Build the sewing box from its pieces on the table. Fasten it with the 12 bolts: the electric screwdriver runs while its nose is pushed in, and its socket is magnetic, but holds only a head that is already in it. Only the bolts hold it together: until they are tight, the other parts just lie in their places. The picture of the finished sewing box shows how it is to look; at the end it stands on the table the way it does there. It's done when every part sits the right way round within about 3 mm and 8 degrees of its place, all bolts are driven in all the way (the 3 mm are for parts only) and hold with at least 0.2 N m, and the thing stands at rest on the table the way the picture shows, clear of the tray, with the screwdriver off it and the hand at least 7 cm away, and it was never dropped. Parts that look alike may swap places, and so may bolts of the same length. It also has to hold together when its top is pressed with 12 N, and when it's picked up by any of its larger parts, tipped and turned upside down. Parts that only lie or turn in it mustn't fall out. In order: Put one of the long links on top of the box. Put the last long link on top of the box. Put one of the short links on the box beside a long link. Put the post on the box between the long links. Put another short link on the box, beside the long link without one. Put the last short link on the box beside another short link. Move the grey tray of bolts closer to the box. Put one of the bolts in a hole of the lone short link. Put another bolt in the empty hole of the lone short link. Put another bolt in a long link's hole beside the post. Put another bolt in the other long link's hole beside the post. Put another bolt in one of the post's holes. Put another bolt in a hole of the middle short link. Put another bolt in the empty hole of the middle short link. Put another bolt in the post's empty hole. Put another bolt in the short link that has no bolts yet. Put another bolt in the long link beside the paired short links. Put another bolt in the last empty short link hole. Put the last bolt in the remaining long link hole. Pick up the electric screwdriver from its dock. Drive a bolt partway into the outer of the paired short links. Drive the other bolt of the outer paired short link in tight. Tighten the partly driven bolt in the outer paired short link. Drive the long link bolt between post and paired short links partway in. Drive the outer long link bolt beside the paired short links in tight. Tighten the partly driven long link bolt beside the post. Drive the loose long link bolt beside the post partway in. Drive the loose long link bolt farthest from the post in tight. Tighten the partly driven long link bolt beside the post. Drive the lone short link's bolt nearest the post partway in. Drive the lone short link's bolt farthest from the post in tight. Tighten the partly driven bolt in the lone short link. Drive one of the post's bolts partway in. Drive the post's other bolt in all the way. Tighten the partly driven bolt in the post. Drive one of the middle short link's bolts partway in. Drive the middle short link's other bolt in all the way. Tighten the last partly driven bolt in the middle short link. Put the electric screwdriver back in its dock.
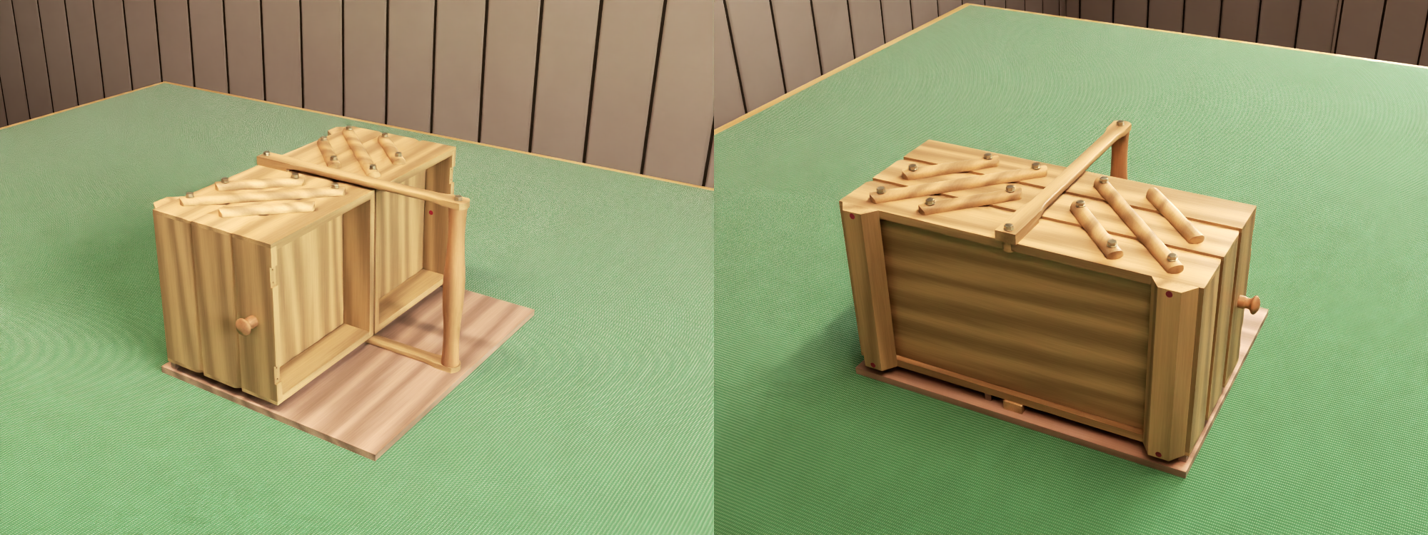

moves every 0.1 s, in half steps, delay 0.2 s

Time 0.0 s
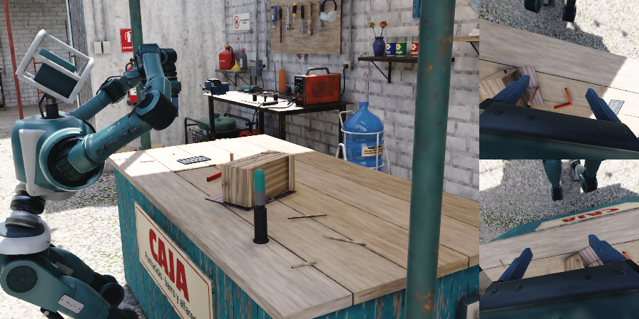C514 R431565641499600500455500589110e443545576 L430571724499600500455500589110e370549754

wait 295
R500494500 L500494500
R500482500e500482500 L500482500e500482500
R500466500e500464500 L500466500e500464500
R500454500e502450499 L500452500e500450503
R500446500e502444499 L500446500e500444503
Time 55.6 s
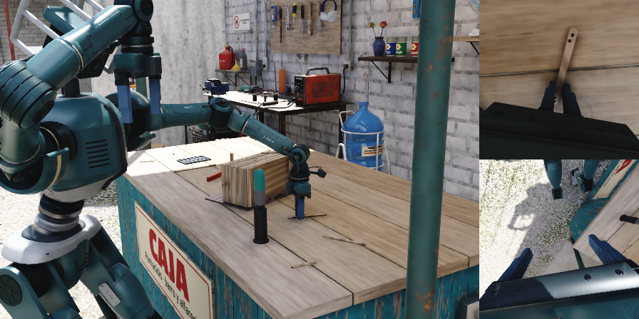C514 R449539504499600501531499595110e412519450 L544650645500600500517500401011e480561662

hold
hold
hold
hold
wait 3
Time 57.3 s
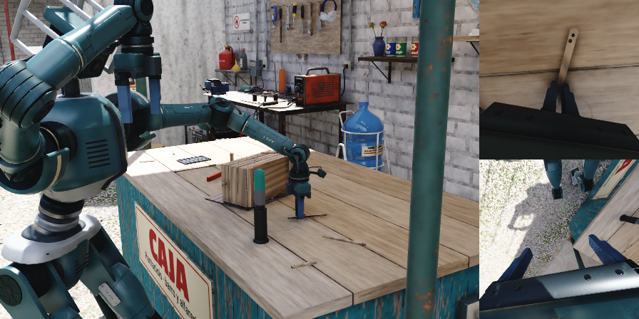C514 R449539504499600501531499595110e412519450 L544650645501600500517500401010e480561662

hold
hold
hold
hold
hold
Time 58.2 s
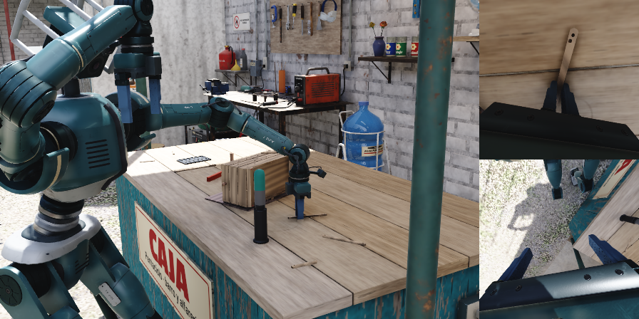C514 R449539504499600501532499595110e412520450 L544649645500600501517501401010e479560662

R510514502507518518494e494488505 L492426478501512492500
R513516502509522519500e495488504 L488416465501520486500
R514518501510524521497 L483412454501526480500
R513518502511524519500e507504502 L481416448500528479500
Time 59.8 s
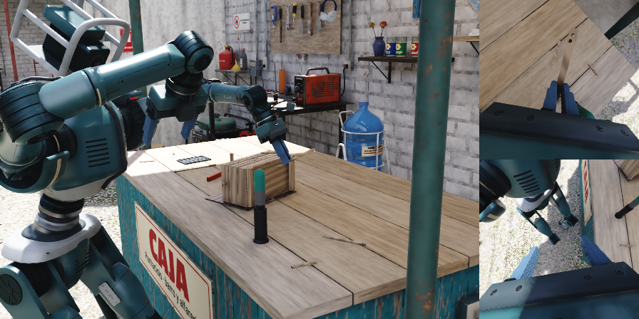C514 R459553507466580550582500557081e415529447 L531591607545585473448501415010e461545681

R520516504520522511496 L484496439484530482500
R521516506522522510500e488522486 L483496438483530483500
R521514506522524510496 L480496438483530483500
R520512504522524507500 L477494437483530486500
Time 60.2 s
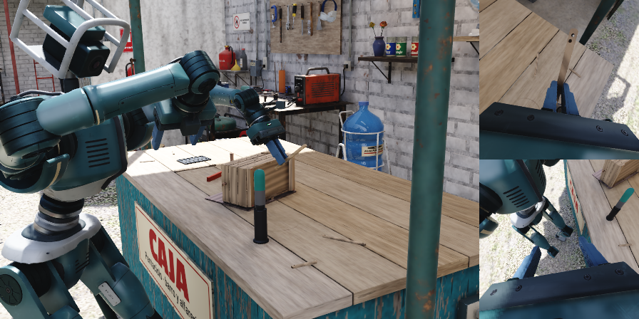C514 R463556508469568566591500543074e414534444 L528589594548575454431500428010e460548681

R521514503522524507497 L475496437483532486500e506500495
R522514504522524507500 L475498437481532487500
R522514504524524506496 L473496439478530487500
R523512502524524503500 L471494440478530490500
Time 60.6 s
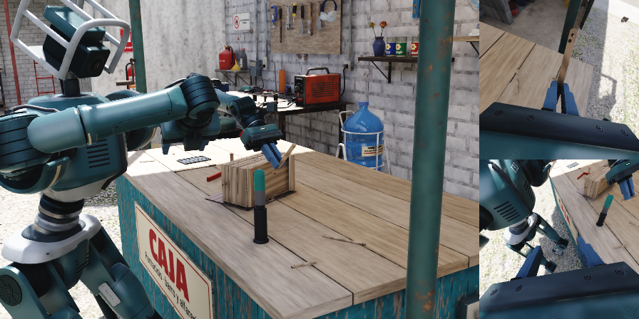C514 R467559510478555581597500526067e411540441 L523588581543563435416500445000e462548680

R500500500500500500497 L500500500500500500500
hold
hold
hold
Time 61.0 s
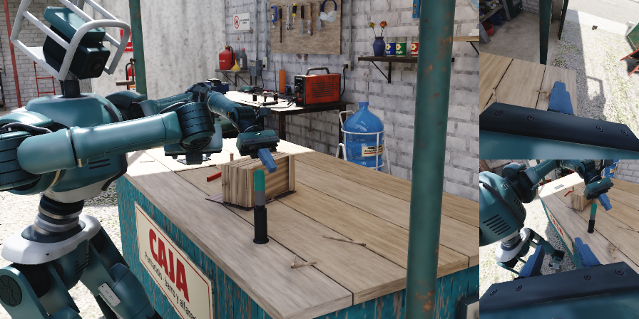C514 R469560510483548586598500519060e410542440 L520588575539558428412500453000e462549680

hold
hold
hold
hold
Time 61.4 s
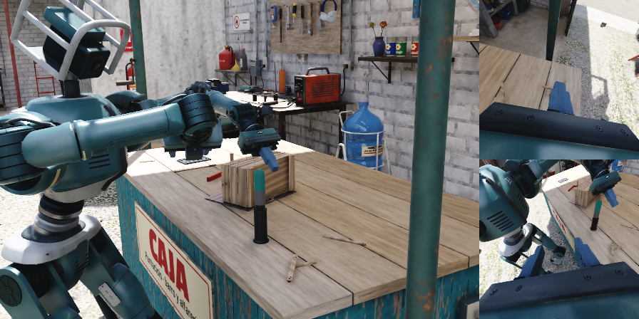C514 R469560510483549585598500520060e410542440 L521588576539558428412500452000e462549680

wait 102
L500502497501502502514
L500508494505504503506
L502520487510508505510
L504532478518514508500
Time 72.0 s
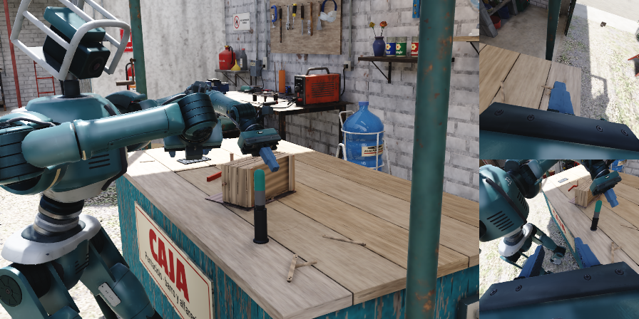C514 R469560510483549585598500520060e410542440 L521589575538559429412500453002e463549679

L506542471525520510512
L508546467528522510500
L508546467528524510507
L505546466528524510500
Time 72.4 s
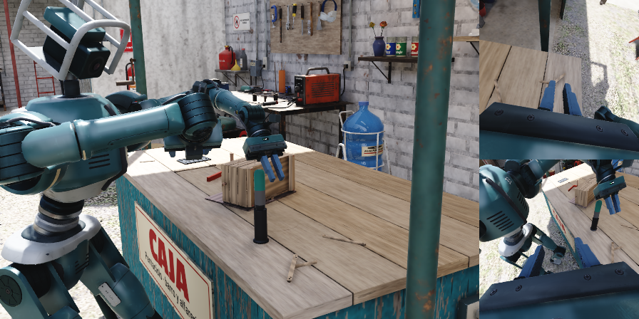C514 R469560510483549585598500520060e410542440 L522597570524572435406500465016e472546670

L504546468528522508507e546486428
L505548469529522506500
L509546471530522503507
L509546471530522503500
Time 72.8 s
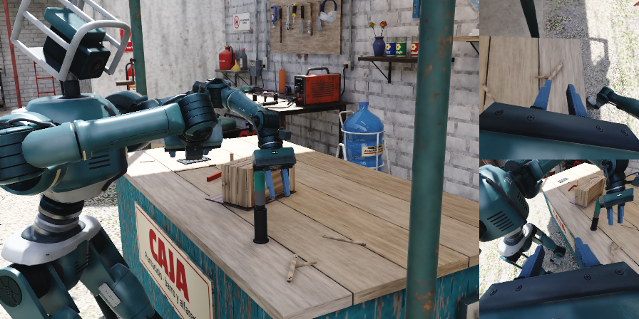C514 R469560510483549585598500520060e410542440 L523606563510585449402500481030e482544655

L509548471530522503506
L509548471530524501500
L509550471530524501507
L511546470530522498500
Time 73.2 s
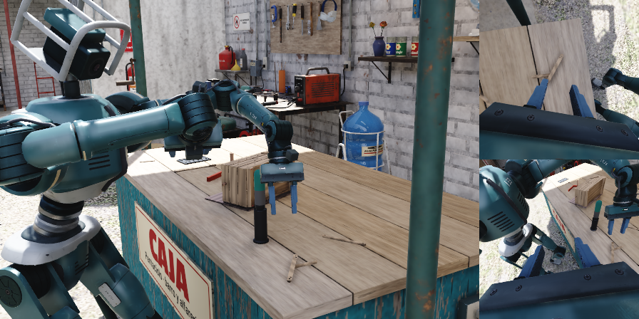C514 R469560510483549585598500520060e410542440 L525616557501595468400500498043e489545638

L511544470530522498507
L512542471529522496500
L512538474527520495503
L508526479520516496500
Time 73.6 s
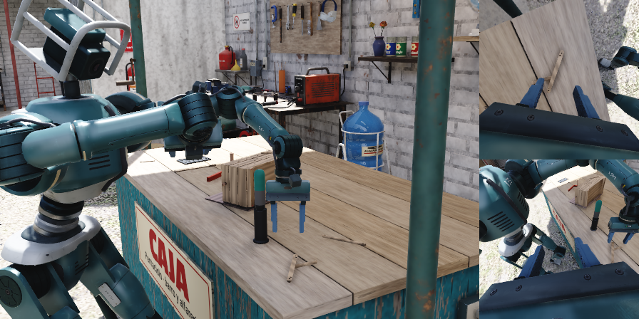C514 R469560510483549585598500520060e410542440 L527626551498599489401500515057e492549618

L505514488513510497500
L502508496
hold
hold
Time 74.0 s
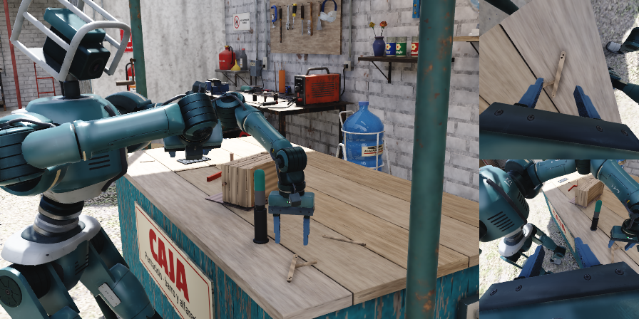C514 R469560510483549585598500520060e410542440 L528630548500600500403500523060e492551608

hold
hold
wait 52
L502500499500500500492
L500506497
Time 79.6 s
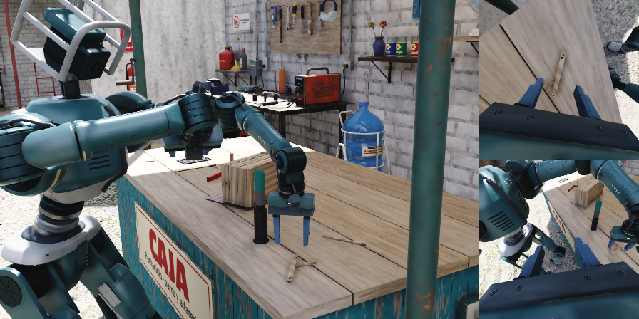C514 R469560510483549585598500520060e410542440 L528630548500600499403500523060e492551608

L498516494503500500485
L498530491504500499500
L498540486506500498484
L497546484506500498500
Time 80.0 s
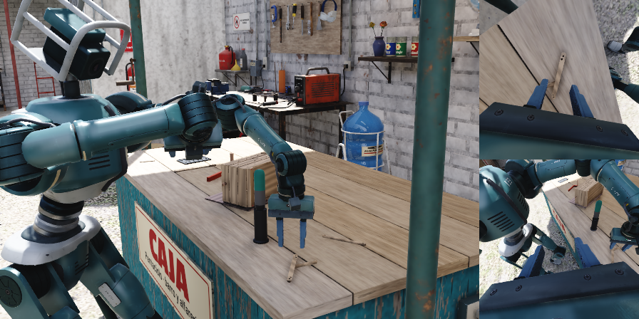C514 R469560510483549585598500520060e410542440 L528633547500600501403500523039e492553606

L495546486507500499494
L498542491506500498500
L499532496
L502524499502500499500
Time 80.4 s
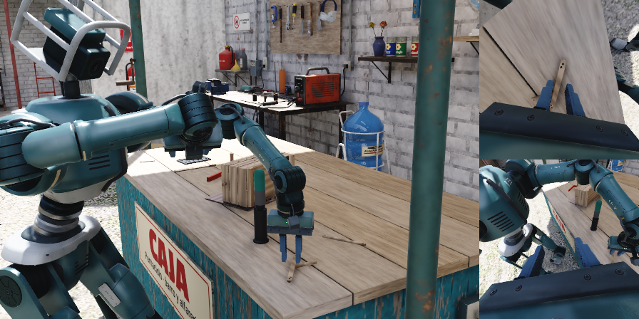C514 R469560510483549585598500520060e410542440 L527642544501600506403500523024e490559599

L500522500
L500522500
L501520502
L500516503
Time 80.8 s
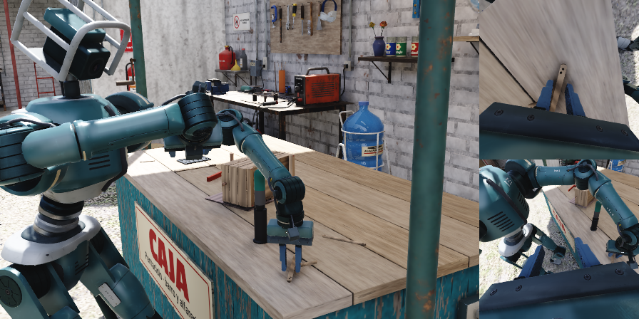C514 R469560510483549585598500520060e410542440 L528647544502600506403500523024e490563598

hold
hold
L500498500500500500476
hold
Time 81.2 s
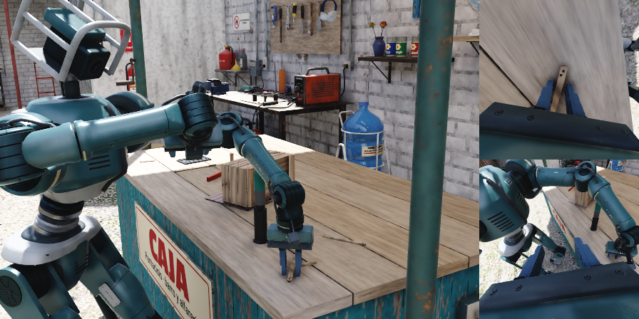C514 R469560510483549585598500520060e410542440 L527649544502600506403500523024e490564598

hold
hold
hold
hold
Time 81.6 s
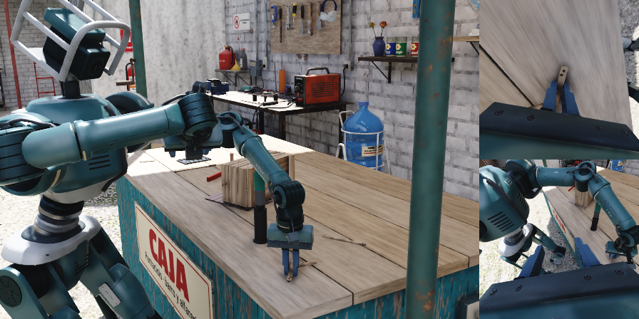C514 R469560510483549585598500520060e410542440 L527649544502600506403500523011e490564598

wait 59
R500500500500500500485 L500496500
R503502500503502500500 L500486500
R506506500506506500500 L497468500497500500500e504472510
R506508500507508502500 L492446497490500504500
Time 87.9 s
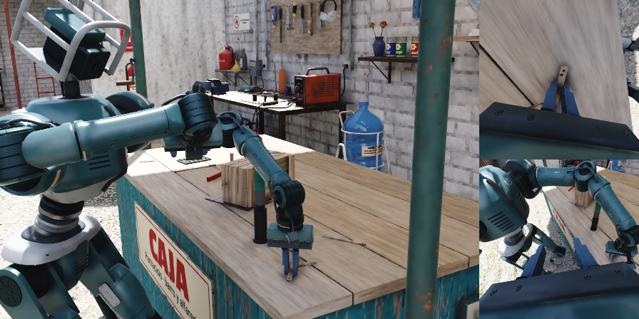C514 R469560510483548586598500519045e410543440 L528648544502600506403500523010e490563598

R506510500508508501500 L486432493480500504500
R510514502510510502500 L479436492471500507500
R514512501513514502500 L474438488465502509500
R514514501514514501500 L471444488464502510500
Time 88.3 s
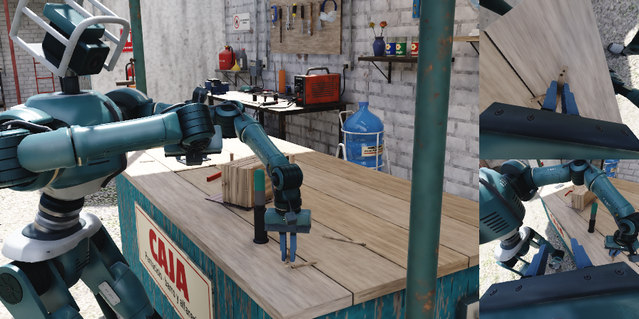C514 R471562510488543590599500513045e408544439 L525636543499600493403501523010e492554608

R514516501514514501500 L471446488464502510500
R515516502514514501500 L470446489464502510500
R514514501516516500500 L470444489463502509500
R516514500516516500500 L471444488461502510500
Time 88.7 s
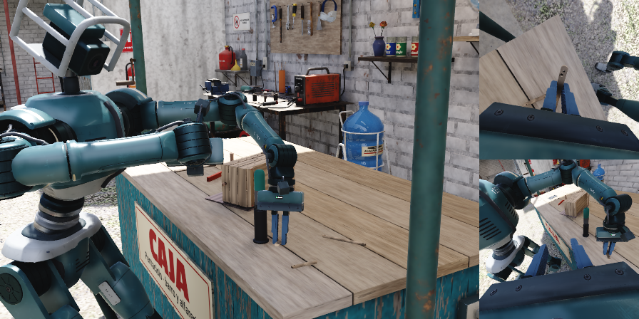C514 R474566511497533594600500503045e406548437 L519624540492594468403500524010e493552623

R514516498516514500500 L471444488462504512500
R516514500516514500500 L472444490464502510500e489510552
R513514499514514498500e486524496 L472444490464502510500
R513514499514516498500 L470442489464502510500e488520547
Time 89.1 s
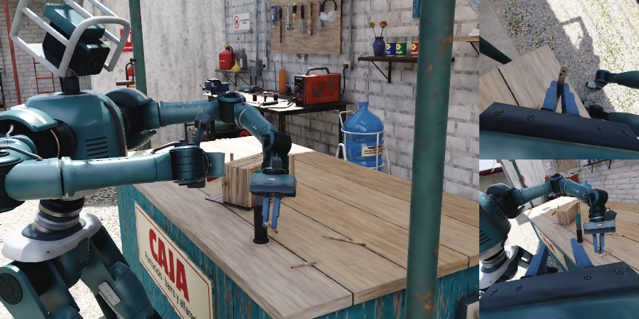C514 R477569511508522597600500492045e403553436 L513612538485582444403500526010e491553636

R516512500514516498500e488516495 L472440490462502512500
R514516501514514498500 L472442490462502512500
R517518501514514498500 L472446492462504512500
R519510507513514497500 L474438491464502510500
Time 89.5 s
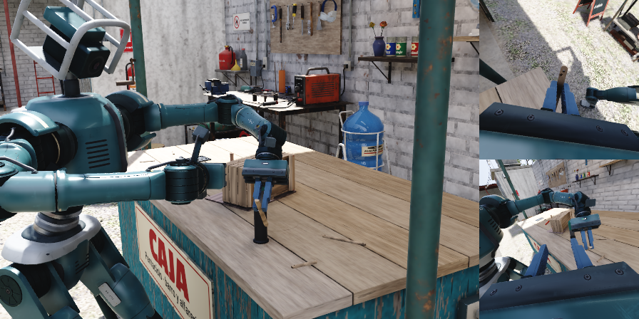C514 R480572512519512597598500481045e400558435 L506600536479563425404499527010e488559645

R516514512513512497500 L472438492464502510500e487526527
R516512515510510496500 L472438492462502512500
R514510517509510498500 L472440492462502512500
R514506522 L472442495462502512500
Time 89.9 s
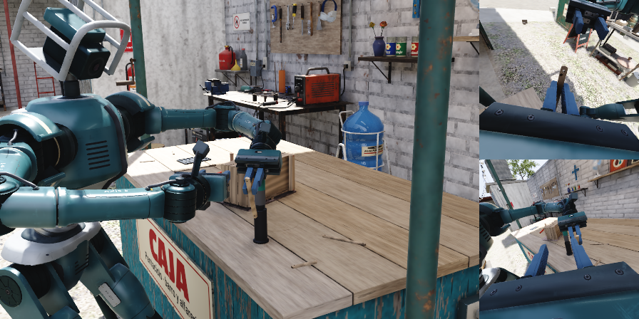C514 R484575514527503596596500473045e400562435 L501587534474539412404500528010e485565651

R511504525504504499500 L469442495464502510500
R508502522 L472440495464502510500
R506502516 L476446497467502510500
R505500514 L482460497475502508500
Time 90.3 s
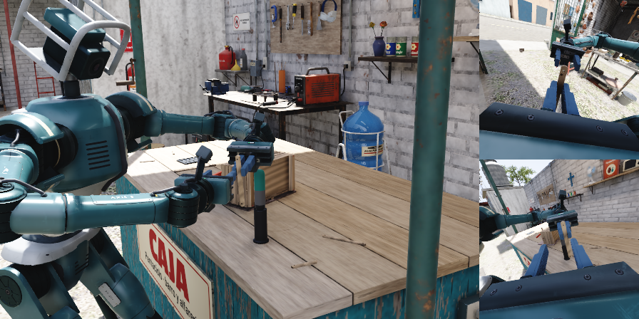C514 R486576519531500595595500469045e403564436 L495575533471513405404500530010e483573654

R505500512 L489476499486502505500
L494488500
R501500502500502500500
L500500500498500501500
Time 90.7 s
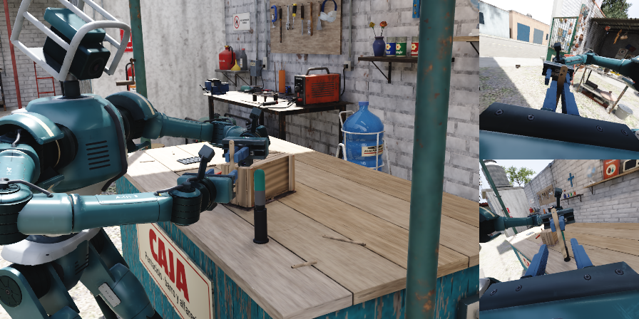C514 R487576521531500595595500469045e404565437 L492569533469500405405500531010e481578654

hold
L500500500
hold
hold
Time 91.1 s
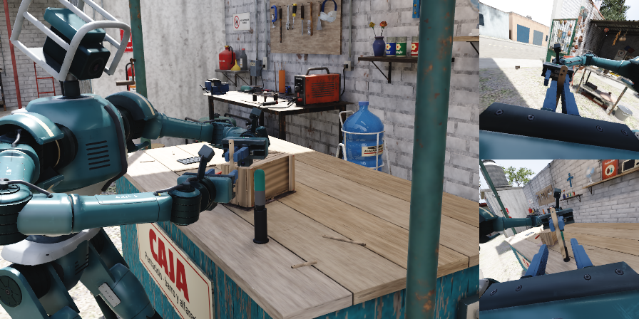C514 R487576521532500595595500468045e404565436 L492569533469499405405499531010e481578654

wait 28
R500500500500500500494
R502500509
R506502519500500500484
R510502536
R514500549500500500494
R512498548e533500514
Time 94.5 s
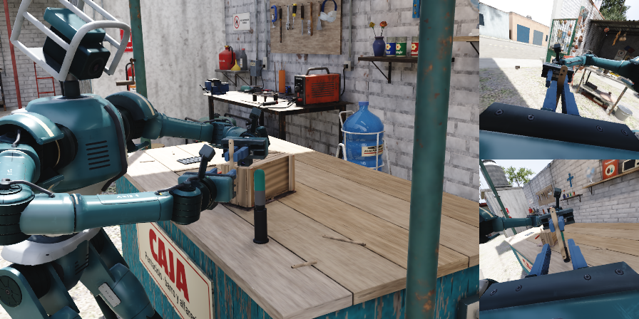C514 R488576523532500595595500468027e407565437 L492569533469499405405499531010e481578654

R510500536
R507500523
R506500519
R503500513
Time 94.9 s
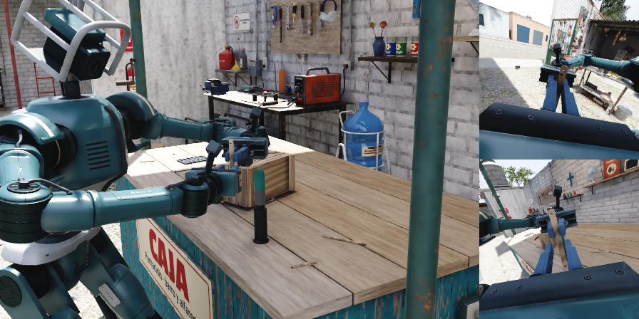C514 R490576532531500595595500469024e412566440 L492569533469499405405499531010e481578654

hold
hold
hold
hold
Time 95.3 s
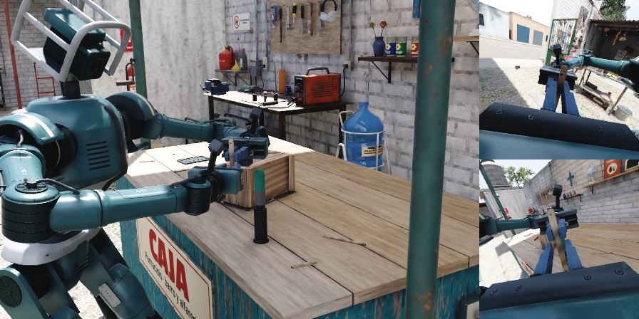C514 R491576534531500595595500469024e414566440 L492569533469499405405499531010e481578654

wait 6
R500500500500500500476
hold
hold
hold
hold
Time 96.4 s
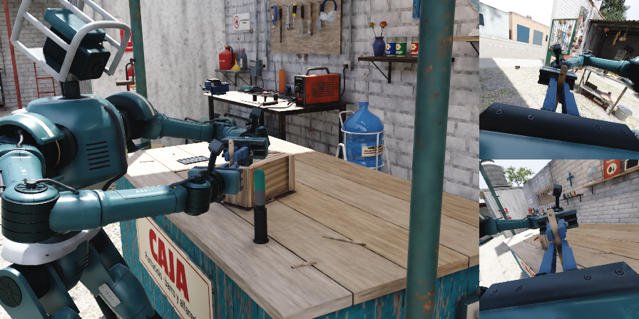C514 R491576534532500595595500468011e413566440 L492569533469499405405499531010e481578654

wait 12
L500500500500500500515
hold
hold
hold
hold
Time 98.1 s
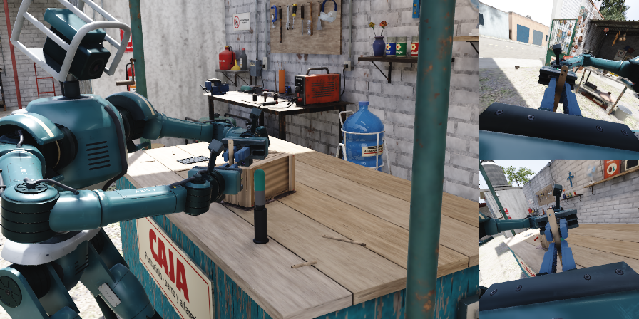C514 R491576534531500595595500469011e413566440 L492569533469499405405499531024e481578654

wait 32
L501500502
R496500490 L502500509e497490508
R493502477498500501500 L506502519502498499505
R488508462490502504500 L509504535506498498500
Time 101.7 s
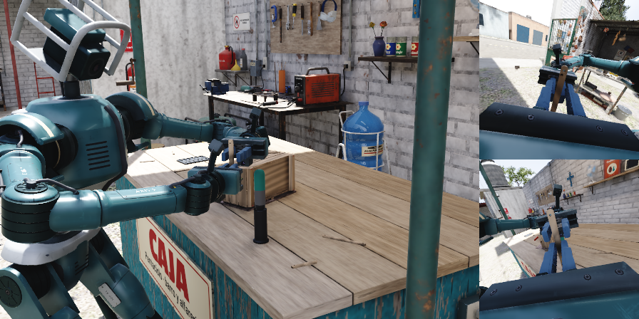C514 R491576534531500595595500469011e413566440 L492569534469499405405499531025e481578655

R486514454481506506500 L511508546510498496500
R487518458474508510500 L512508556514496495500
R491524468468508512500 L510510560519494494504
R492526475466508513500 L511512562524494495500
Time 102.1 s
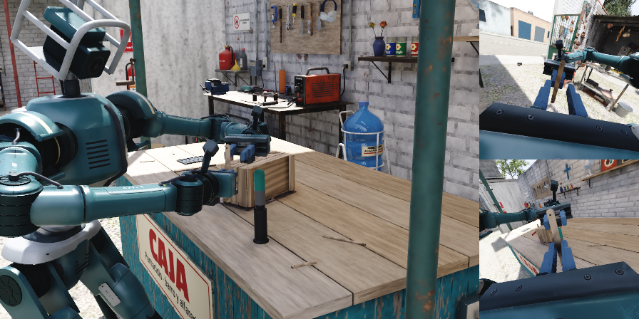C514 R488578525535512593594501465011e406560437 L494570542471506404404500529030e478574662

R493528477466510513500 L511514562527492492504
R493528474466510513500e490432504 L509514559530492492500
R493526474465510515500 L509514559529492493504
R493524474466510516500 L510514560529492493500
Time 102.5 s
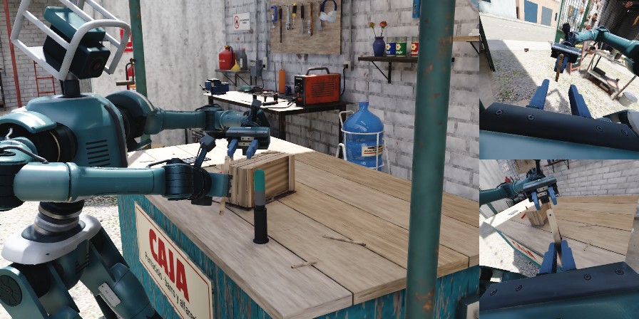C514 R486584520538537585591500459011e403547437 L497573555478525406403500523038e472565672

R492526473468510518500 L507516560529492493503
R490526474468510518500 L506514559530492495500
R490524474468510518500e503448519 L507514560530492495504
R490524474468510518500e506460519 L509514562529492496500
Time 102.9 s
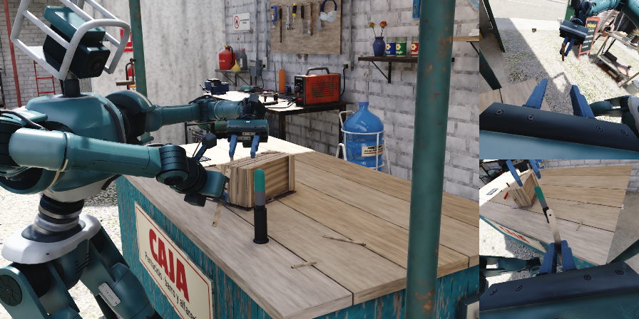C514 R484589514538560570588501452011e403533440 L498576568485545412401500517045e466560678

R489524472469510519500 L507514563529492496504
R489522472469510519500e513462524 L507514563530492498500
R490522474469510519500e516470521 L507514563531492496504
R491524471469510519500e520476520 L509514562530492498500
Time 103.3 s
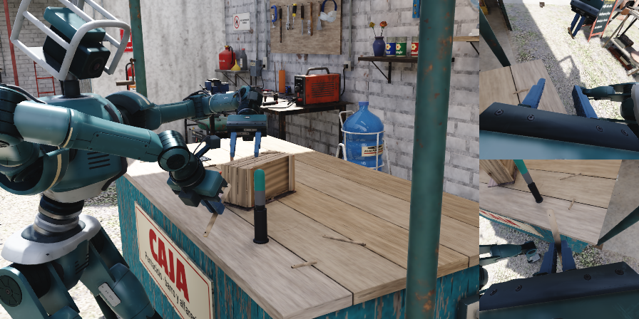C514 R482594508533579552584501446011e405525444 L500578581491563423401500511053e460557682

R491520471472510519500e521478521 L507514563530492498504
R488520471470510521500e524484521 L507512566530492498500
R486522472472510522500e527488522 L506512564530492498504
R486520472472510522500e530492519 L506510561528492499500
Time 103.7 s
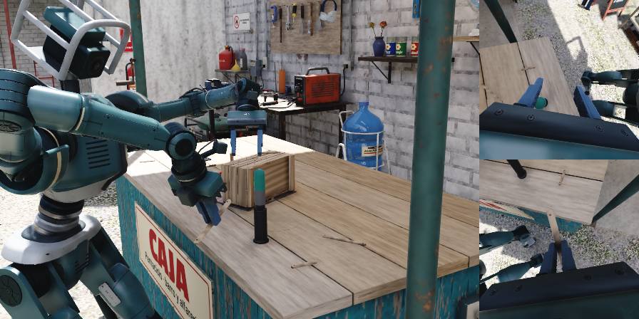C514 R480598502524592531580500440011e409521448 L502581595497578438400500505061e457556684

R486518472472510522500e530496519 L506510561530492501503
R486518472472510522500e531502518 L506510559527492500500
R485518473474508522500e530506516 L506510553524494500500
R489512481480506517500e525508510 L504508541520496501500
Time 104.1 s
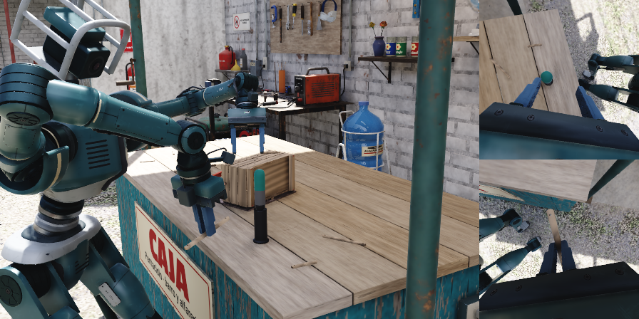C514 R477602496509599510575500434011e415520452 L503583608501589455400500499068e455555685

R492508488488504511500 L504506529514496501500
R495504494494502505500 L502502514508498501500
R497502497 L500500506504500499504
L500500500
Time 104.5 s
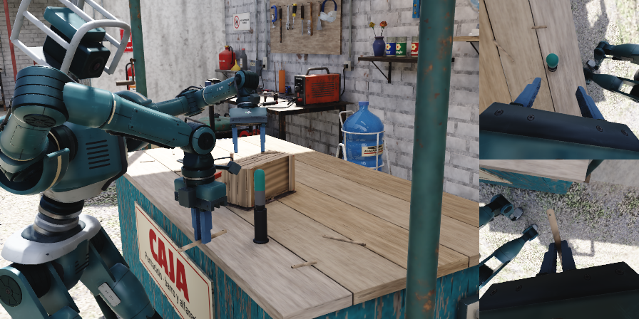C514 R475603494501600500573500432011e419521454 L504584614501594465400500496068e455555686

hold
L500500500498500501497
hold
hold
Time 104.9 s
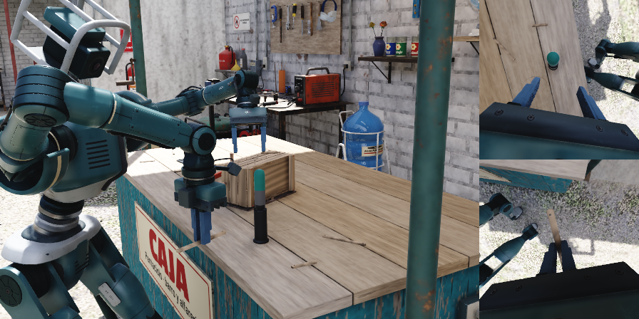C514 R475603493500600500573500432011e419521454 L504584614501594465400500496070e455555686

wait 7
B499502504
B495508516
B490516532
B485524547
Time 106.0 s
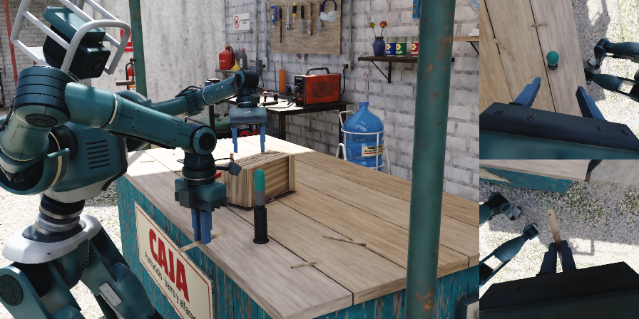C514 R476604496500600501574500433011e421521456 L503584617502594465400500495069e452555688

B483529556
B482529558
B484527553
B487521542
